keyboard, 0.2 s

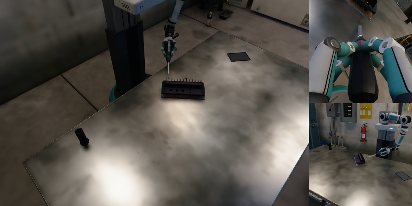R 95 918 1244, -6 29 -96, -94 30 15, 27, tips 0 -19 146, 20 -6 146, 13 19 146, -14 18 147, -19 -6 146. Base. Camera 973, -1 76 65, 100 1 0

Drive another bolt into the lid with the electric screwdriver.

> d1 r1 s6 x15
